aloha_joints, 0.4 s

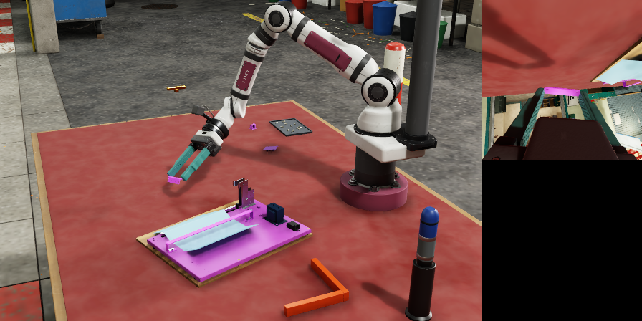R joints 44 53 105 79 62 24, 464 -184 825, 76 36 -54, -29 93 22, 58. Camera 795 1218 1456, -31 -87 -38, -94 34 -2
[0.769, 0.931, 1.838, 1.381, 1.077, 0.416, 0.73]

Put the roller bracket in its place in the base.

[0.767, 0.923, 1.537, 0.602, 1.203, 1.102, 0.60]
